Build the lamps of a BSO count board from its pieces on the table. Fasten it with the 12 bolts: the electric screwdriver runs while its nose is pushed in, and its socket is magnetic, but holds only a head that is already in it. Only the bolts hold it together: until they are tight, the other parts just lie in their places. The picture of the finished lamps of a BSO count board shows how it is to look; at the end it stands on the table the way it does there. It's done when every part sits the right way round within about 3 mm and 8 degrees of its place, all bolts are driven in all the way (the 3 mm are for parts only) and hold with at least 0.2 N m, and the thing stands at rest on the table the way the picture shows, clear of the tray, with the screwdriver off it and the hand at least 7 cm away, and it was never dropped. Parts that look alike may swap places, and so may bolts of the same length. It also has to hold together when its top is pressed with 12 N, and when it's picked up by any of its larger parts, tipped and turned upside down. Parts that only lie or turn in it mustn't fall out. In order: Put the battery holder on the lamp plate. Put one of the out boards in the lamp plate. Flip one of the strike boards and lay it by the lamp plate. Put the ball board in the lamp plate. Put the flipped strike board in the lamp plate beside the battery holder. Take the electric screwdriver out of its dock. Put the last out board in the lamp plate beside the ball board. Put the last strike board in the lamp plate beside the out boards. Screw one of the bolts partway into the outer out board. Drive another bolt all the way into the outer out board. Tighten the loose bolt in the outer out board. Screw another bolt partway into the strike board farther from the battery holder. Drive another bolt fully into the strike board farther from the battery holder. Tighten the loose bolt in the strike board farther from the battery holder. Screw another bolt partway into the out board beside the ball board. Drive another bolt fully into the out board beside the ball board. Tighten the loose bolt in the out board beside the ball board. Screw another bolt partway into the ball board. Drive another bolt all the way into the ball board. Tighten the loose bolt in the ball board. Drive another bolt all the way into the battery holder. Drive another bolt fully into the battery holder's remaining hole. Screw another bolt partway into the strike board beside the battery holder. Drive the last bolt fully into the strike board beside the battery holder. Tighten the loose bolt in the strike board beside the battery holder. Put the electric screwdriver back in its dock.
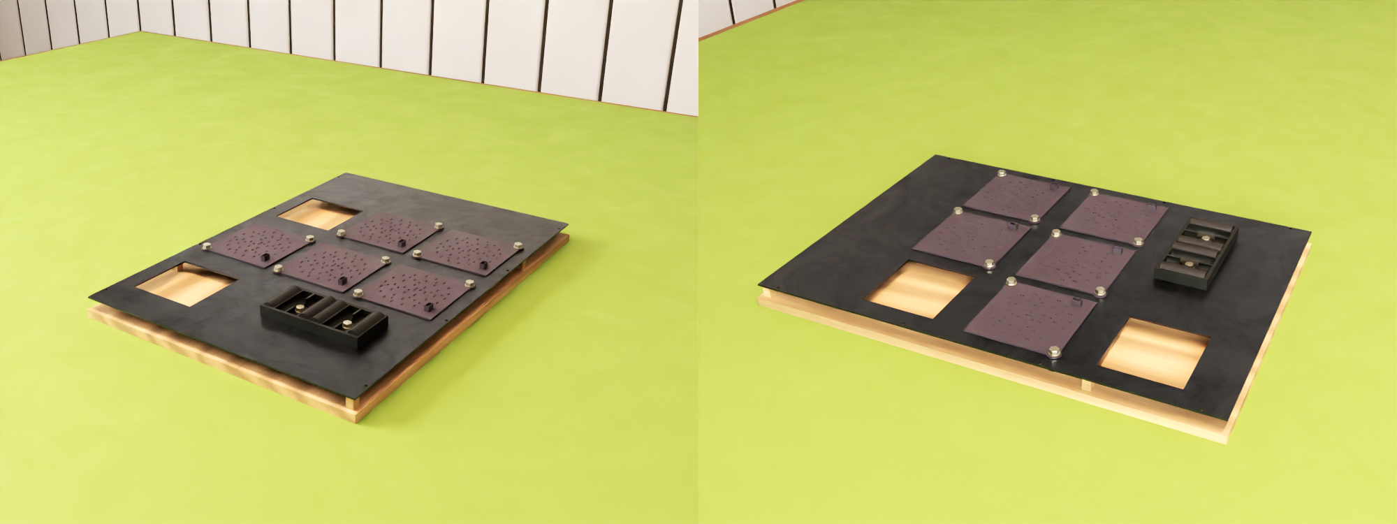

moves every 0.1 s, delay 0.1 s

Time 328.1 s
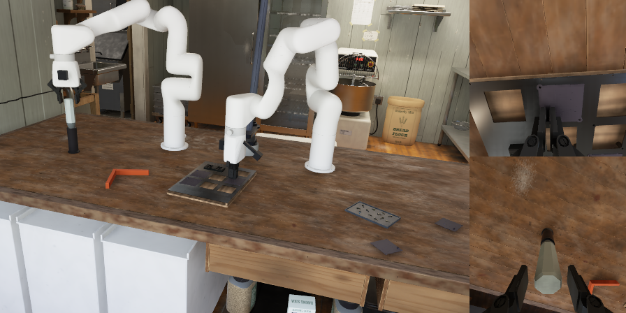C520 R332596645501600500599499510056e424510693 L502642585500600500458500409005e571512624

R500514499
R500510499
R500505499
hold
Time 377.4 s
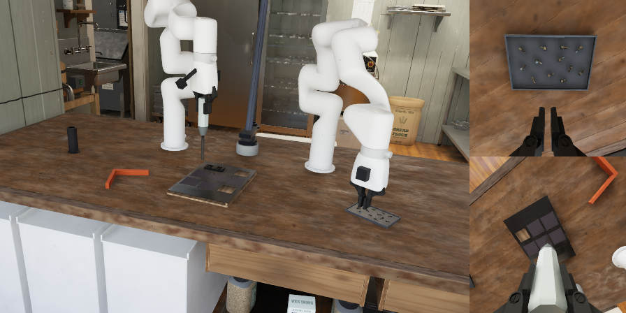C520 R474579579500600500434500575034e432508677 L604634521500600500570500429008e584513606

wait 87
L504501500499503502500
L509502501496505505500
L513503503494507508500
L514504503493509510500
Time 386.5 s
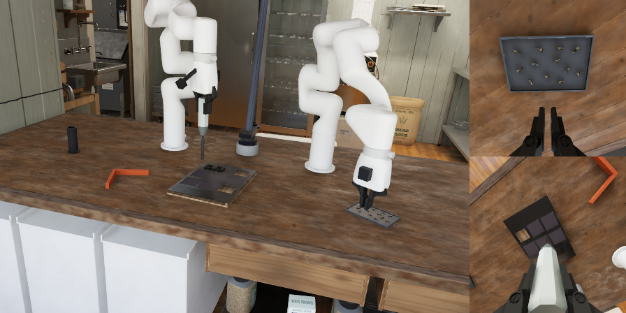C520 R474579579500600500434500575034e432508677 L606634521495600496567501425008e586513606

L517505503493509511500
L516504502492509511500
L516504503492510511500
L516506503493509510500
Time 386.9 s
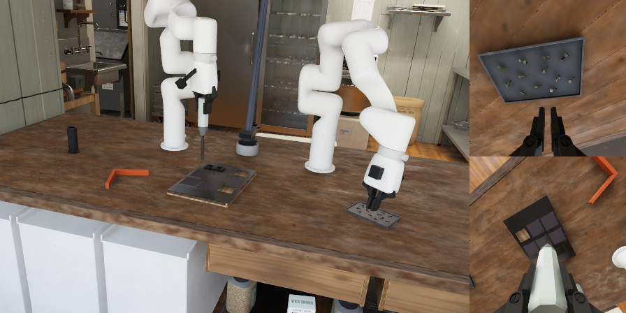C520 R474579579500600500434500575034e432508677 L613636523478597487555502416008e591513604

L514506502494508509500
L510506502495506507500
L507506501497503504500
L502506500498502502500
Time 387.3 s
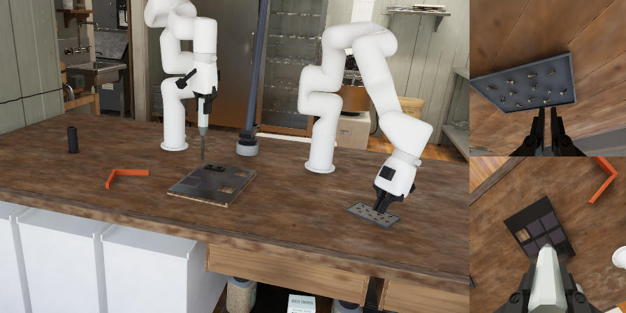C520 R474579579500600500434500575034e432508677 L619639523465592483546501411008e594515600

L501503500
hold
L500500500
hold
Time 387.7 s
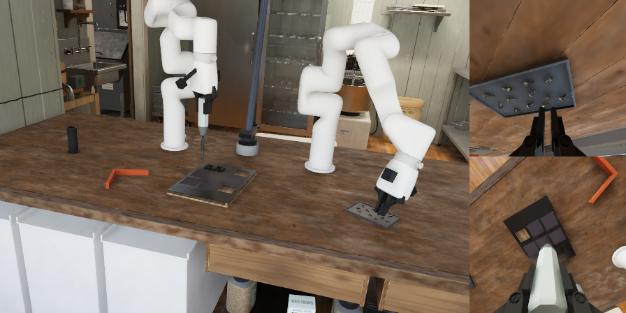C520 R474579579500600500434500575034e432508677 L619640523464591482544500410008e594516599

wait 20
L500501500500502500500
L500503501500506500500
L500504501500507500500
L500504500500506500500
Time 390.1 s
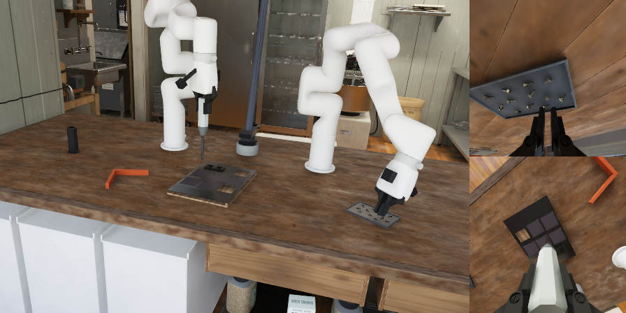C520 R474579579500600500434500575034e432508677 L619641524463591484539500408008e595516597

L500504500500504500500
L501504500
L501503500
L500503500
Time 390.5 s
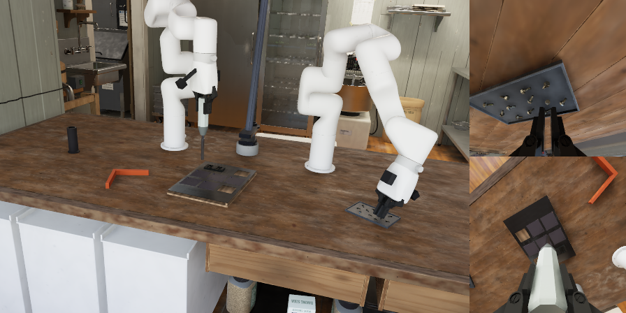C520 R474579579500600500434500575034e432508677 L619643524462591486535500406008e595517595

L500503500
L500503500
hold
L500502500
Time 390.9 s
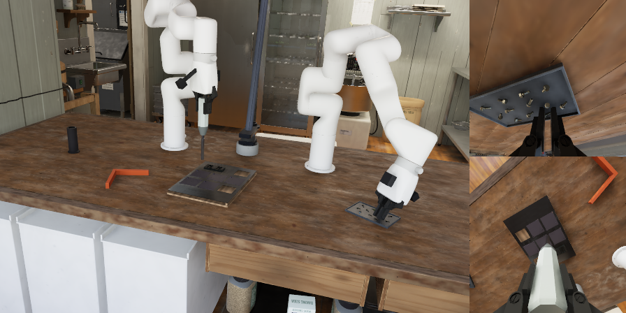C520 R474579579500600500434500575034e432508677 L619644524462591486535500406008e595518595

L500502500
L500500500
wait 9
L500501501
L500501501500500500495
hold
hold
hold
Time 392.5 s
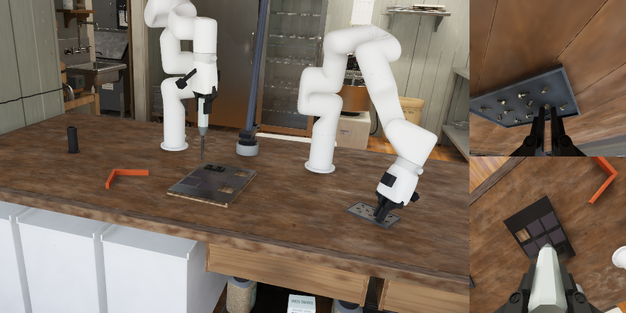C520 R474579579500600500434500575034e432508677 L619644524462591486535500406006e595518595

hold
L500499500
hold
L500501499
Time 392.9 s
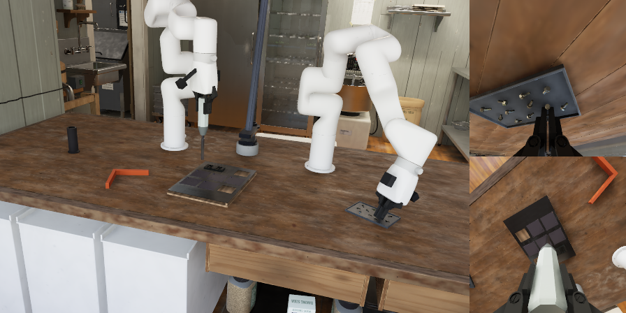C520 R474579579500600500434500575034e432508677 L619644524462591486535500406002e595518595

L500502499
hold
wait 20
R499499500 L499498500500501500500
R497499502 L497489500500504500500
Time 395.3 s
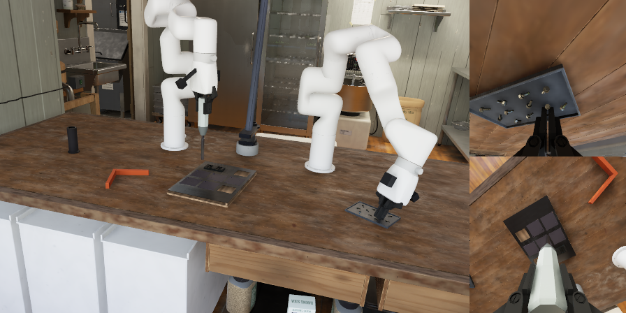C520 R474579579500600500434500575034e432508677 L619644524462591486535500406002e595518595

R495499503 L493478500500509500500
L485472499500519500500
L477473500500529499500
L472475499500535499500
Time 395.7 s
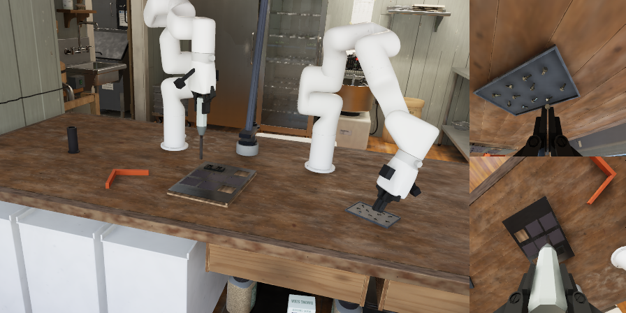C520 R473579579500600500434500575034e431508678 L614635524460592494514499401002e594515601

L470478499501538499500
L468480500500540499500
L469483501500540499500
L469483501500539499500
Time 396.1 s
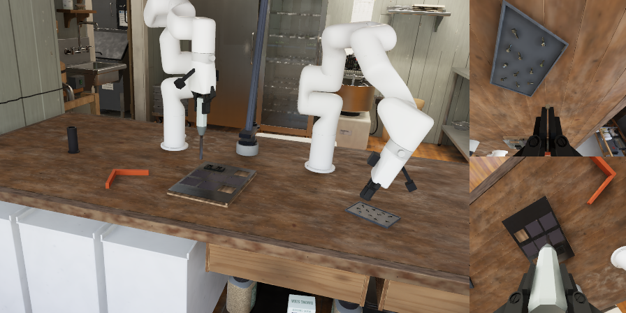C520 R473579579500600500434500575034e431508678 L602626524465592515459499409002e592514601

L469485501499539498500
L469487501498539498500
L467487501498539499500
L467488502498539498500
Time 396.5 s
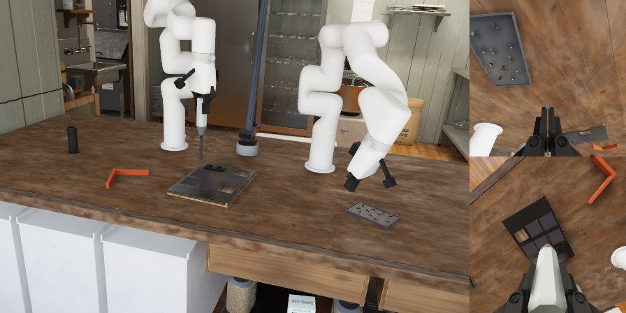C520 R473579579500600500434500575034e431508678 L588619524481594529415499447002e588514602

L468490503496538498500
L466492503495538500500
L466495503495537500500
L464497505495538500500
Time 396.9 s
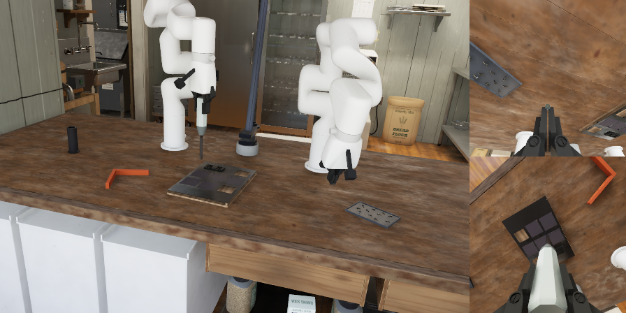C520 R473579579500600500434500575034e431508678 L574615526499596529400499502002e585513606

L462498506493539502500
L464500507493537503500
L461500508493537504500
L458500510493538506500
